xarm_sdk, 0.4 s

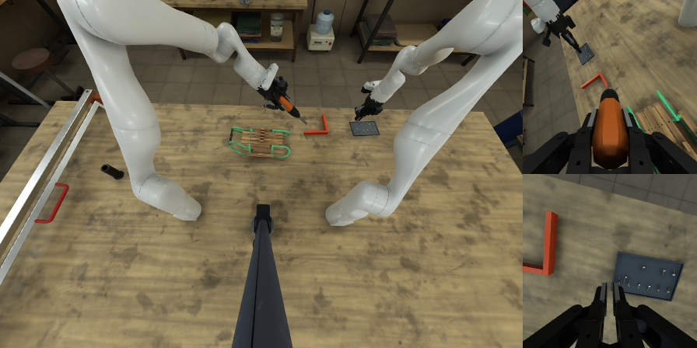R 547 -481 105, 9 5 -99, 24 -97 -3, 8. L 478 -72 252, 1 -68 -73, -84 39 -38, 33. Camera -101 2 803, 41 1 -91, 3 -100 0
right.set_servo_cartesian([546.8, -480.6, 104.9, -178.2, -6.0, 13.9])
right.set_gripper_position(80)
left.set_servo_cartesian([477.6, -72.0, 252.1, -152.5, -34.5, -131.4])
left.set_gripper_position(328)

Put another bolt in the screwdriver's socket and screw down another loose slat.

right.set_servo_cartesian([562.3, -541.9, 65.0, -179.9, -0.7, 3.7])
right.set_gripper_position(90)
left.set_servo_cartesian([477.6, -71.8, 252.6, -152.4, -34.8, -131.4])
left.set_gripper_position(230)
